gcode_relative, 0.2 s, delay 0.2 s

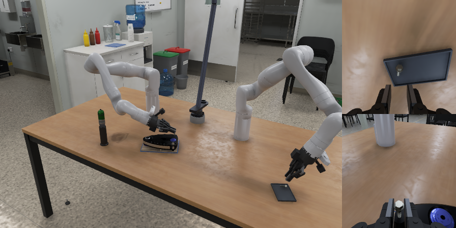R 328 1 79, -46 78 -43, 86 50 -1, 13. L 404 673 75, 13 -40 -91, 95 32 0, 22. Camera 1561 783 844, -77 -49 -42, -54 84 0

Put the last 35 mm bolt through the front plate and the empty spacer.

T1 G91 G1 X0.0 Y-0.1 Z-3.8 A0.0 B0.0 C0.0 S10.2
